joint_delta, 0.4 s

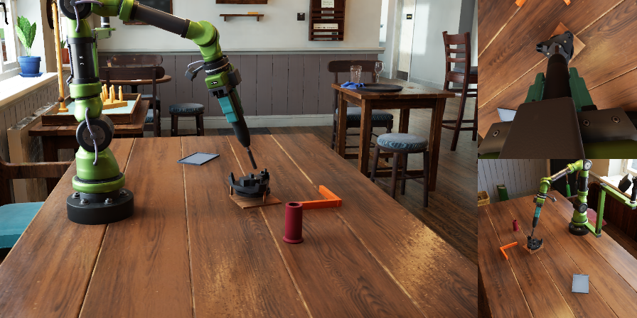R joints -2 -9 0 118 -10 59 10, 356 29 251, 35 9 -93, -41 -88 -24, 36. Camera 201 -1313 489, 12 96 -26, 99 -12 0

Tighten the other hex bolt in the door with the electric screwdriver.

R467664553257347770518464
